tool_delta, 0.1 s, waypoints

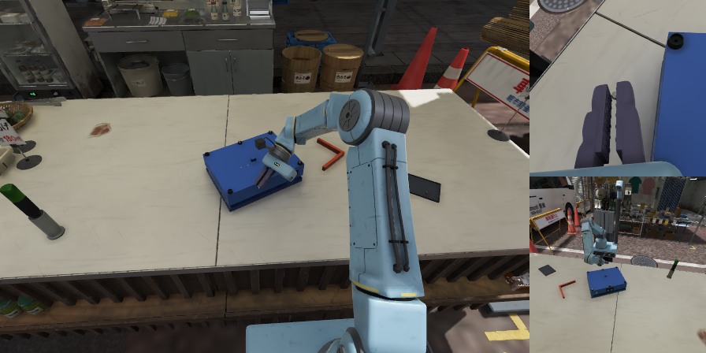R -16 558 517, -58 52 -63, -73 0 68, 6. Base. Camera 688, 0 72 70, 100 0 0

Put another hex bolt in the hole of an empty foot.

R523535539511512494494 B500499500
